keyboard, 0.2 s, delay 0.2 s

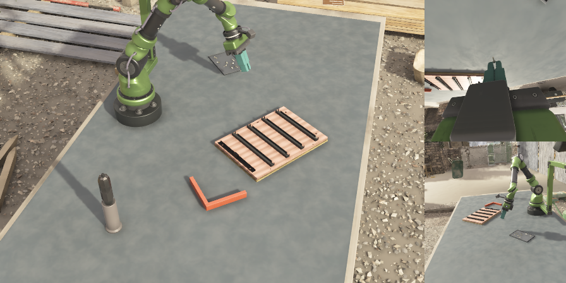R 103 1108 1663, 33 92 -21, 53 0 85, 5. Camera 1203, -1 66 75, 100 2 0

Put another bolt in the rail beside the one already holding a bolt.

> d22 r1 s42 k3 e2 l4 x1
